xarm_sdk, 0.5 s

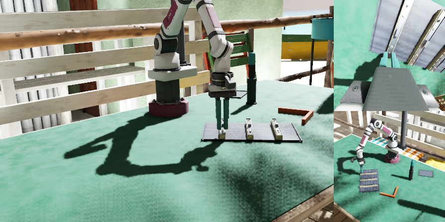R 400 -83 47, 0 0 -100, 54 84 0, 10. Camera 1165 -850 396, -78 56 -26, 60 80 -5
arm.set_servo_cartesian([400.0, -82.6, 46.6, -179.9, 0.2, 147.1])
arm.set_gripper_position(106)

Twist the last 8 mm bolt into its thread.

arm.set_servo_cartesian([400.0, -82.6, 44.5, -179.8, 0.2, 147.1])
arm.set_gripper_position(0)
